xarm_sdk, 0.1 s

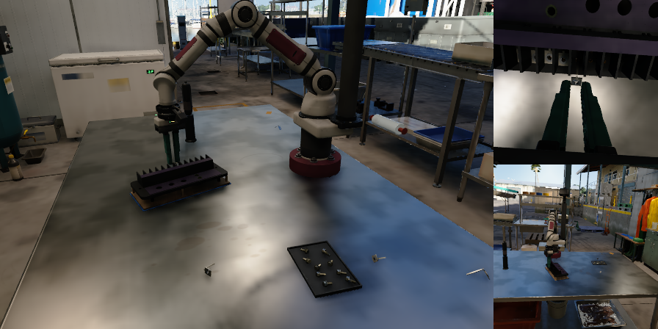R 461 -52 72, 1 -2 -100, 96 28 0, 13. Camera 518 965 480, -25 -88 -40, -96 29 -2
arm.set_servo_cartesian([460.9, -52.0, 71.9, 179.8, 1.2, 106.2])
arm.set_gripper_position(139)

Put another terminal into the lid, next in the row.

arm.set_servo_cartesian([461.2, -51.1, 70.9, 179.7, 1.2, 106.2])
arm.set_gripper_position(109)
